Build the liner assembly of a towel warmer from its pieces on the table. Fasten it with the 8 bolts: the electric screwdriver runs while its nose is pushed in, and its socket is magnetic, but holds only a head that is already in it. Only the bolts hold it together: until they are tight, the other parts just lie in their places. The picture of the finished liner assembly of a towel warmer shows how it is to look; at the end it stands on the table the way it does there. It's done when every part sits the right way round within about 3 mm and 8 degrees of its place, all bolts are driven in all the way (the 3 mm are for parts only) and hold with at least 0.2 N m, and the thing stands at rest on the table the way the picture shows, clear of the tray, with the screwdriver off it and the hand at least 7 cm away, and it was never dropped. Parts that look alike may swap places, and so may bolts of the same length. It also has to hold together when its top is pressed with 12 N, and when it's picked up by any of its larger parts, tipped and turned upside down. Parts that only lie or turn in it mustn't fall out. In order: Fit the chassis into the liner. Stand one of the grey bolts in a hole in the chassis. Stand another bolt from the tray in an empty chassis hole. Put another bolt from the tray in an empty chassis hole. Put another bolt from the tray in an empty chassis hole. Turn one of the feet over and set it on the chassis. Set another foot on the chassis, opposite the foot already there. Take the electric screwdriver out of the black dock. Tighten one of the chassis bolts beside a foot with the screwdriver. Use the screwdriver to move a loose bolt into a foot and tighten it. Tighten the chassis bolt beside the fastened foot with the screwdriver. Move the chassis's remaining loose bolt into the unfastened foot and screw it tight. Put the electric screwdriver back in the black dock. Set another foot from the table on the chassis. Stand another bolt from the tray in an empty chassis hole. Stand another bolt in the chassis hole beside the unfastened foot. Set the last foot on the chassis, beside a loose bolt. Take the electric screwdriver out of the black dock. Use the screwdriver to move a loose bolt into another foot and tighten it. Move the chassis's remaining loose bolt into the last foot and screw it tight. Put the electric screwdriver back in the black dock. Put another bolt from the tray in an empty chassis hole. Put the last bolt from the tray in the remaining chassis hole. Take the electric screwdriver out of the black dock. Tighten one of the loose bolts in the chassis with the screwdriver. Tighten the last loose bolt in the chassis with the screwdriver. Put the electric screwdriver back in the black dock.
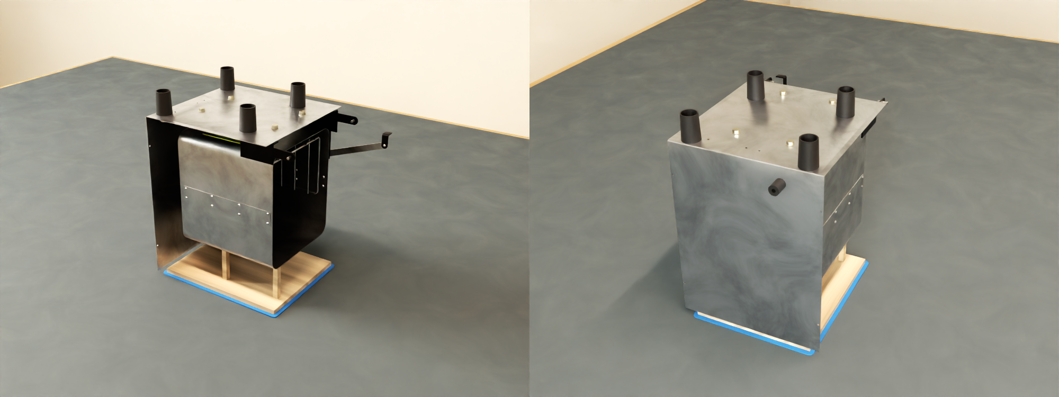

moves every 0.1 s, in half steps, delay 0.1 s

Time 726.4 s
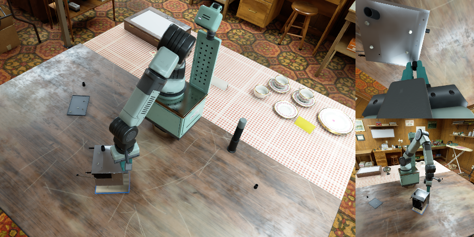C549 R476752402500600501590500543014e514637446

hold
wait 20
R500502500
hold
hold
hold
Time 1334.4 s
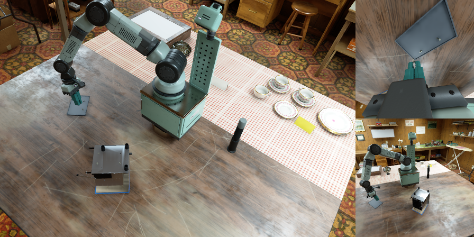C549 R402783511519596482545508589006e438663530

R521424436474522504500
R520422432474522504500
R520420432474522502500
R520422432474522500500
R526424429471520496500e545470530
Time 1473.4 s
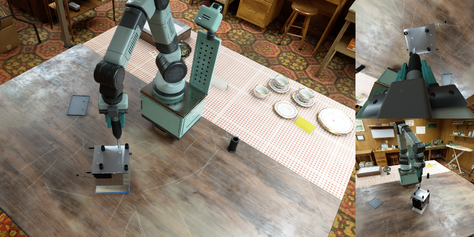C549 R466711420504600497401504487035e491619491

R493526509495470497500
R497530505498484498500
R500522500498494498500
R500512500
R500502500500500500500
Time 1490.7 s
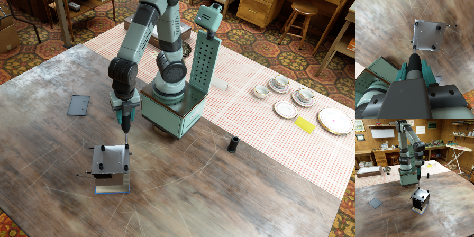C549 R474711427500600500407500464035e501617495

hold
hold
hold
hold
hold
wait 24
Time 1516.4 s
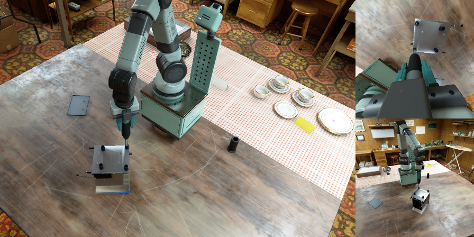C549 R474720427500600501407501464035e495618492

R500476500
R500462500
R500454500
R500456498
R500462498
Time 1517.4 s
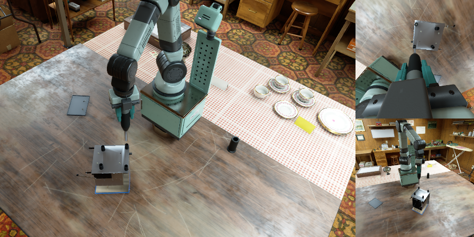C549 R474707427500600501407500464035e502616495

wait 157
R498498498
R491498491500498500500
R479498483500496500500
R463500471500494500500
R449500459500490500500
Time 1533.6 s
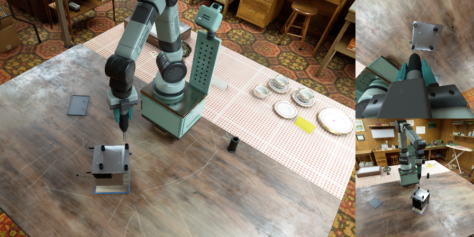C549 R471707425500600501407500463035e499617494

R440502448498488500500
R437502445498488500500
R437502447498488500500e426536465
R444502454498488500500
R458502466498492500500
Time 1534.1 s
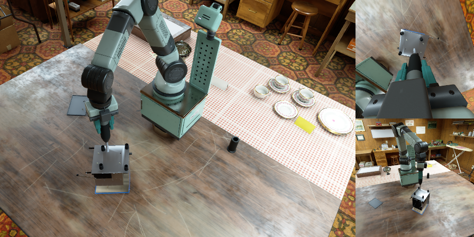C549 R456708411500600500412500453035e480625485

R470500474500494500500
R481500485500496500500
R489498492
hold
hold
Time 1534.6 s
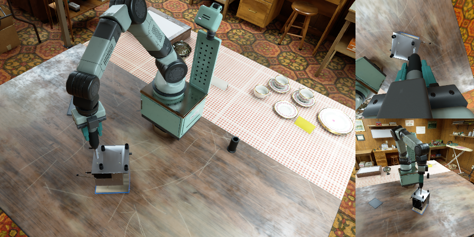C549 R448709405500600500414500449035e472630480

hold
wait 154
R500502500
R498510502
R497520505
R495528505
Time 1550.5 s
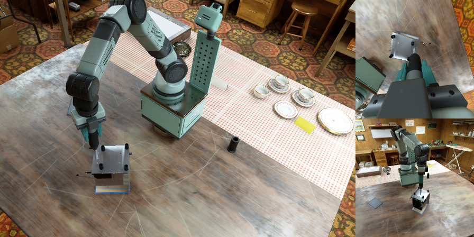C549 R448710405500600500414500449035e472630480

R497532505
R498528502
R498520502
R498510500
R500504500
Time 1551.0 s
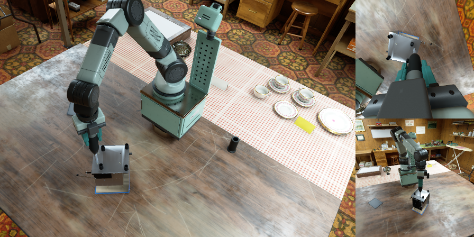C549 R447718406500600500414500449035e470631479

hold
hold
R500498500
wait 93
R500498500
R500500500
R500502500
R500502500
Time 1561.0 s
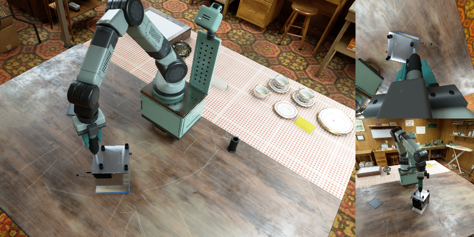C549 R447719406500600500414500449035e470632479

hold
R500500500
R500500500
hold
hold
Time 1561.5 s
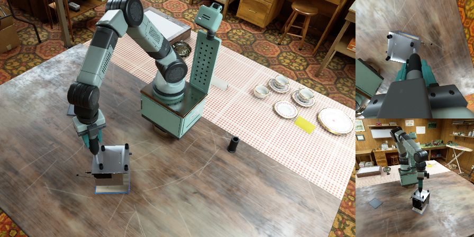C549 R447720406500600500414500449035e470632479

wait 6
R500498500500494502500
R500498500500486502500
R500498500498476500500
R498498500498466500500
R500498500500466500500
R500498500500470500500
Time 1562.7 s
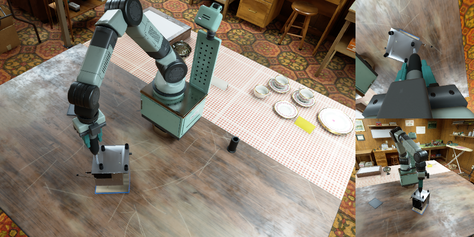C549 R447720406500600500424500434035e469632479

R500494500498476502500
R500488500500482502500
R500478500500486500500
R500472500500490500500
R502464498500494500500
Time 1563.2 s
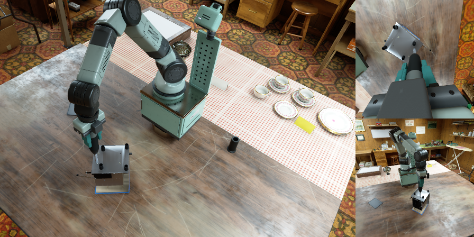C549 R447718406500600500440500420035e468632480

R505462493
R512470488
R521488479
R521500479
R514502486
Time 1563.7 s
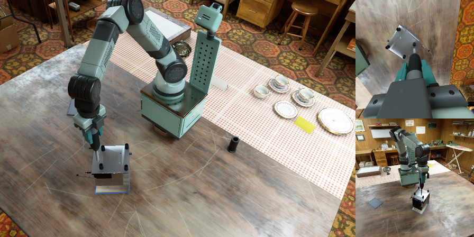C549 R450711403500600500442500418035e470631480

R505500495
hold
hold
hold
hold
hold
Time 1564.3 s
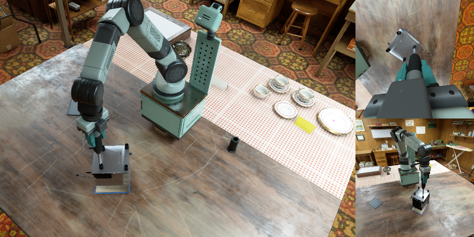C549 R452711402500600500442500418035e470632478

hold
hold
hold
hold
hold
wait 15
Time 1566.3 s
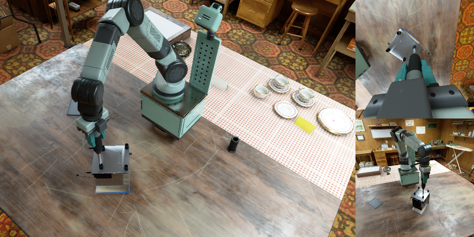C549 R452711402500600500442500418035e470632478

hold
hold
hold
hold
hold
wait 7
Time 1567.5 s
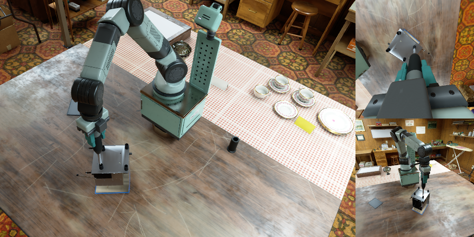C549 R452711402500600500442500418035e470632478

hold
hold
hold
hold
hold
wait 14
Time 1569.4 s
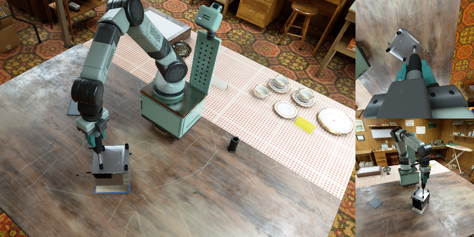C549 R452711402500600500442500418035e470632478

hold
hold
hold
hold
hold
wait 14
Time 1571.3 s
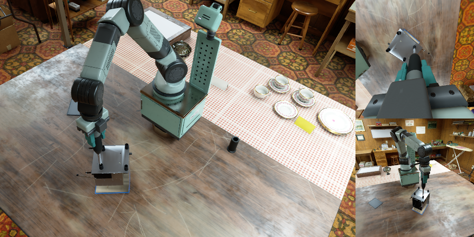C549 R452711402500600500442500418035e470632478

hold
hold
hold
hold
hold
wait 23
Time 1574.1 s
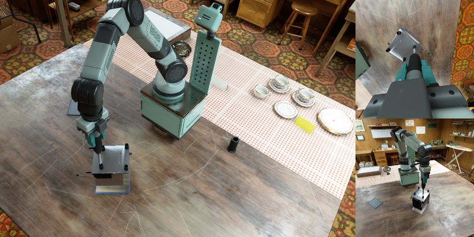C549 R452711402500600500442500418035e470632478

hold
hold
hold
hold
hold
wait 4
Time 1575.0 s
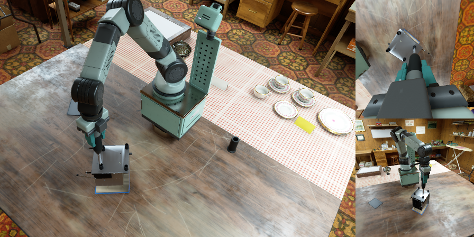C549 R452711402500600500442500418035e470632478

hold
hold
hold
hold
hold
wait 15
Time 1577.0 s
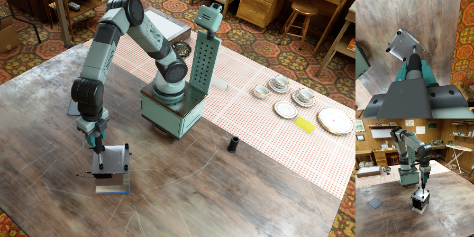C549 R452711402500600500442500418035e470632478

hold
hold
hold
hold
hold
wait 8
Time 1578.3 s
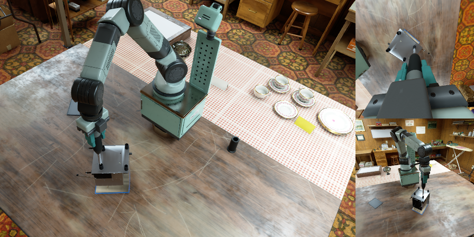C549 R452711402500600500442500418035e470632478

hold
hold
hold
hold
hold
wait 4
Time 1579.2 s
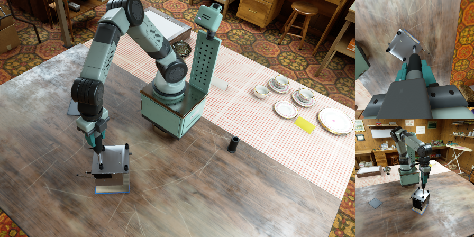C549 R452711402500600500442500418035e470632478

hold
hold
hold
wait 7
R502502500
R502510500
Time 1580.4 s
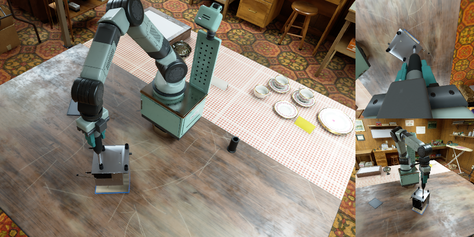C549 R452711402500600500442500418035e470632478

R500512502498500500500
R500510502
R500504502
hold
R500498500
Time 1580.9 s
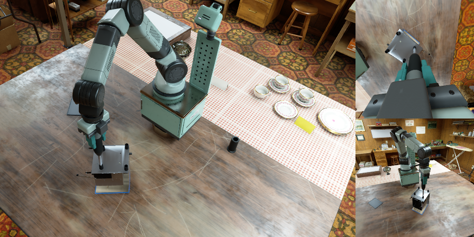C549 R452714402500600499442499418035e470632479

hold
hold
hold
hold
hold
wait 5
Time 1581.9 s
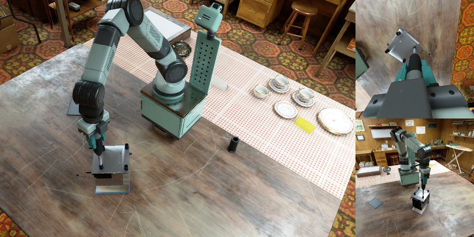C549 R452714402500600499442499418035e470632478

hold
hold
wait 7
R500502500
R500506500
R500508500
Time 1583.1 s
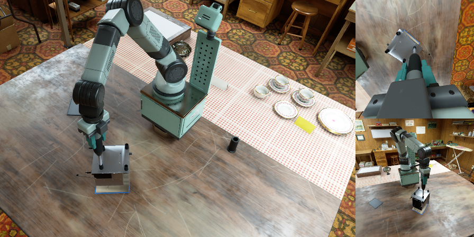C549 R452714402500600499442499418035e470632478

R500508500e490506500
R500508500
R500508500
R500506500
R500504502
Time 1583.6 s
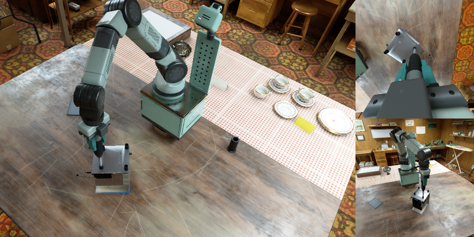C549 R452717402500600499442499418035e468633478

R500502502
R500502500
hold
hold
hold
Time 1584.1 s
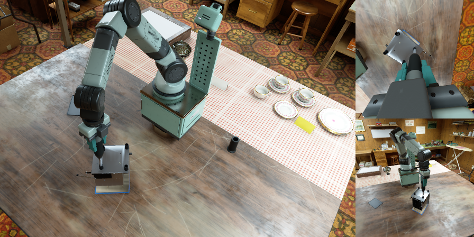C549 R452719402500600499442499418035e468633478

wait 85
R500500500
R500502500
hold
R500500500
hold
R500502500
hold
R500504500
hold
hold
R500504500
hold
hold
R500504500
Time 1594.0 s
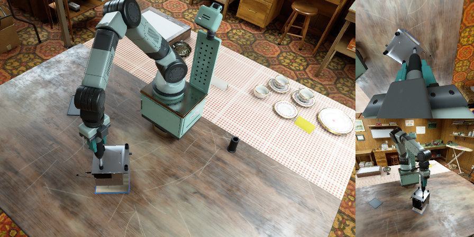C549 R452719402500600499442499418035e468634478

hold
R500506500
hold
hold
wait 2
R500506500
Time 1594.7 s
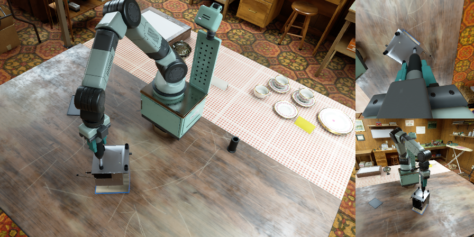C549 R452720402500600499442499418035e467634478

hold
hold
hold
hold
R500506500
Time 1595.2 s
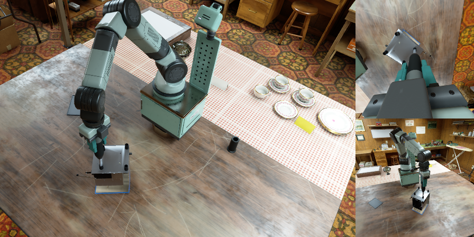C549 R452720402500600499442499418035e467634478

hold
hold
hold
R500506500
hold
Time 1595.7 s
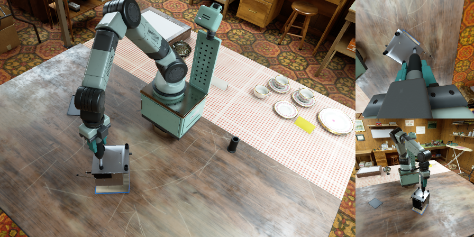C549 R452720402500600499442499418035e467634478

hold
hold
R500506500
hold
hold
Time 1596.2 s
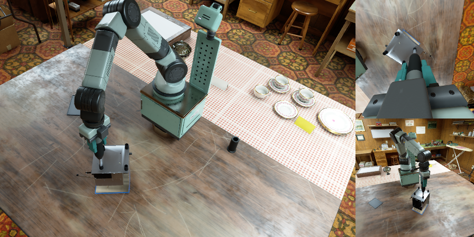C549 R452720402500600499442499418035e467634478

hold
R500506500
hold
hold
R500506500
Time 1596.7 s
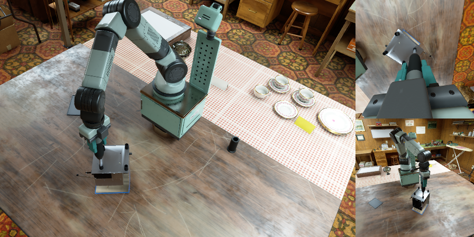C549 R452720402500600499442499418035e467634477

hold
hold
R500506500
hold
hold
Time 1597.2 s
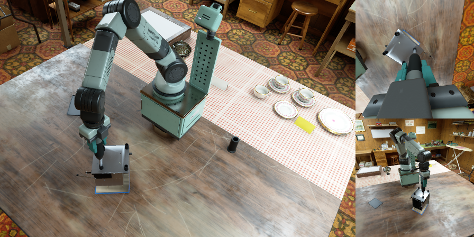C549 R452721402500600499442499418035e467634477

hold
hold
hold
hold
hold
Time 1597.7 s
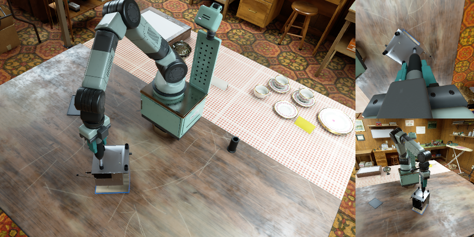C549 R452721402500600499443499418035e467634477

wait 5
R500504500
R500498500
R500490500
R500484500
R500472500
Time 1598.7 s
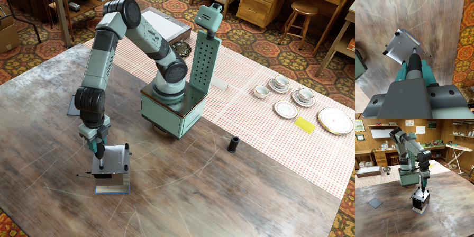C549 R452720402500600499442499418035e467634478

R500458500
R500452500
R502454500
R500464498
R500476498
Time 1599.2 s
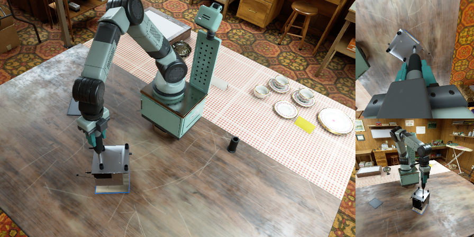C549 R452710402500600499442499418035e470631479

R500486500
R500492500
hold
hold
hold
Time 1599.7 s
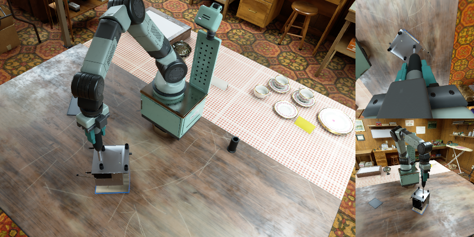C549 R452707402500600499442499418035e471631480

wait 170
R508498501500502500500
R520500501500504500500
R541500502500508500500
R563500501500514500500
R581500500500518500500
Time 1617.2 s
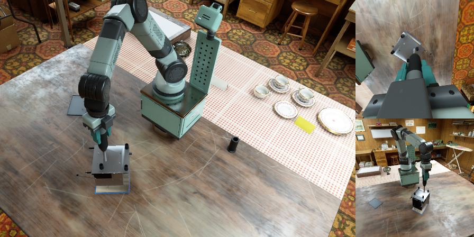C549 R459707402500600499438499421035e474629480

R593502502500520500500
R600504503500520498500
R600502503502520498500
R604502505502522500500
R600504507500522500500
